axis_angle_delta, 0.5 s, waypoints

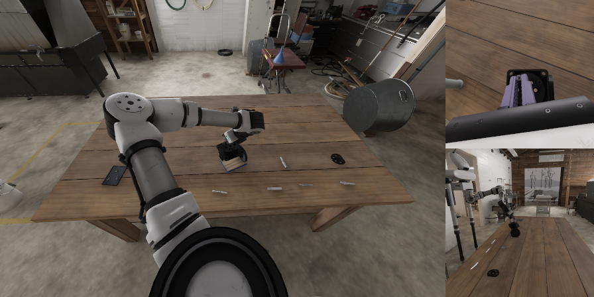R 778 -54 950, 50 35 -79, 58 -82 1, 9. Base. Camera 248 -4 1471, 67 -3 -75, -5 -100 0

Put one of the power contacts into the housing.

position: 0.0 0.0 -1.3; rotation: 0.98 0.05 0.20 0.1; gripper: 0.0
